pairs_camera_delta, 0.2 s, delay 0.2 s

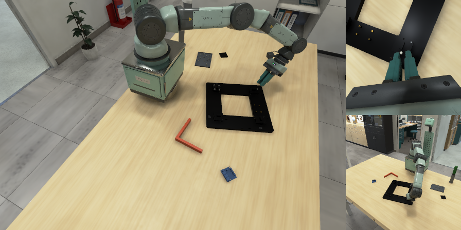R 468 -171 986, -46 72 51, -43 -69 58, 12. Camera 743, -1 -61 -79

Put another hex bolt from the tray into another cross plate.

position x=-30 y=-61 z=+15 rotation rx=+5.3 ry=-1.7 rz=-14.9
